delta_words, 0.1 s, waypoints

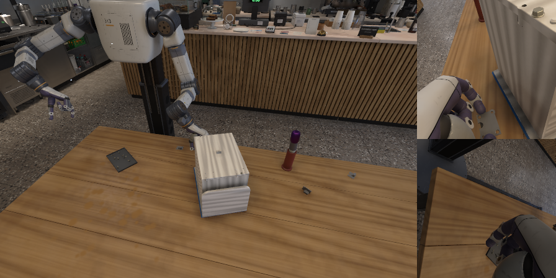R -702 525 848, 7 87 -48, 76 27 60, 48, tips 15 2 127, 15 87 125, 6 44 74, -10 40 66, -21 39 59. L -38 654 736, -1 94 -34, -99 -6 -14, 16, tips 17 -26 107, 18 -69 107, 7 -45 63, -10 -43 56, -22 -42 51. Base. Camera 712, 0 62 79, 100 0 0

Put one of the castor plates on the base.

R right 20 up 9 near 16 tipaway 4 cw 9 tipright 6 close 12t500507498i500485500m499501499r500500500l501500500 L left 41 up 15 away 26 tipnear 1 cw 1 tipleft 11 close 15t501491496i501508497m500500500r500500500l500500500 B500499500
